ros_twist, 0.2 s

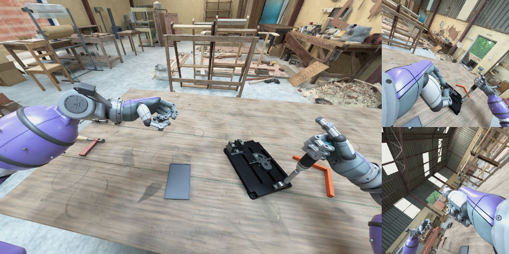R 437 -229 272, -18 97 15, 98 16 14, 0, tips 54 100 78, 22 36 60, 5 33 57, -12 29 53. L 442 111 287, -25 -87 -42, -96 29 -4, 5, tips 18 -33 106, 18 -62 108, 6 -43 74, -10 -40 66. Base. Head 10 42. Camera 181 15 518, 73 13 -67, 18 -98 0

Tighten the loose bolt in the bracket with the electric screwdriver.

right_twist: {linear: {x: -0.001, y: -0.001, z: -0.038}, angular: {x: 0.00, y: 0.00, z: 0.00}}
right_gripper: {position: 0.000}
right_thumb: {thumb_x: 0.000, thumb_y: 0.000, thumb_z: 0.000}
right_index: {index_x: 0.000, index_y: 0.000, index_z: 0.000}
right_middle: {middle_x: 0.000, middle_y: 0.000, middle_z: 0.000}
right_ring: {ring_x: 0.000, ring_y: 0.000, ring_z: 0.000}
left_twist: {linear: {x: 0.000, y: 0.000, z: 0.000}, angular: {x: 0.00, y: 0.00, z: 0.00}}
left_gripper: {position: 0.005}
left_thumb: {thumb_x: 0.000, thumb_y: 0.000, thumb_z: 0.000}
left_index: {index_x: 0.000, index_y: 0.000, index_z: 0.000}
left_middle: {middle_x: 0.000, middle_y: 0.000, middle_z: 0.000}
left_ring: {ring_x: 0.000, ring_y: 0.000, ring_z: 0.000}
cmd_vel: {linear: {x: 0.000, y: 0.000}, angular: {z: 0.00}}
head: {pan: 0.00, tilt: 0.00}
